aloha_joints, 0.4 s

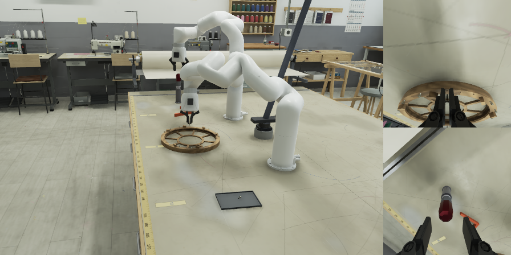R joints -20 3 -35 110 2 68 69, 347 -723 254, 0 0 -100, -83 56 0, 55. L joints 39 55 38 72 -42 83 -18, 379 -171 58, 7 34 -94, -99 17 -1, 6. Camera 728 1462 645, -20 -91 -35, -98 21 2
[0.680, 0.956, 0.664, 1.248, -0.726, 1.457, -0.317, 0.07, -0.341, 0.049, -0.611, 1.919, 0.031, 1.182, 1.201, 0.61]

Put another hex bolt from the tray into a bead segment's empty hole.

[0.681, 0.961, 0.662, 1.246, -0.727, 1.455, -0.318, 0.00, -0.340, 0.049, -0.611, 1.919, 0.031, 1.183, 1.202, 0.61]
